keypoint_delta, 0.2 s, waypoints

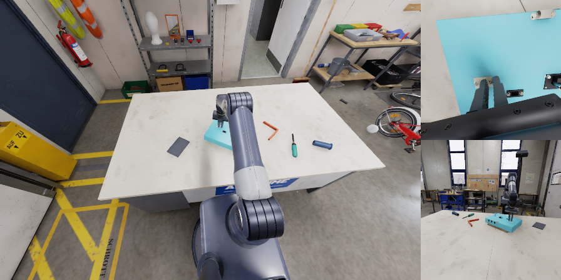R 74 762 682, 0 100 -1, 97 -1 -23, 12. Base. Head -6 54. Camera 843, 0 81 59, 100 0 0

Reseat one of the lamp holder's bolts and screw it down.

R499500500512499497489499503 B500500500 E498499
